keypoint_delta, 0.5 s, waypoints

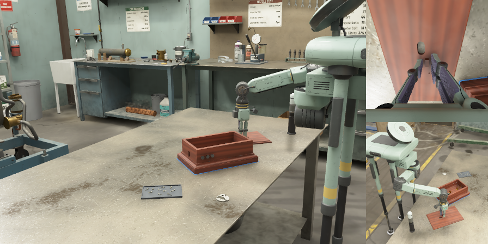R 288 570 1747, -1 100 0, 19 0 -98, 20. Base. Camera 1359, -1 27 96, 100 3 0

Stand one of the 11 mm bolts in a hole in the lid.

R499453499501499500501499500
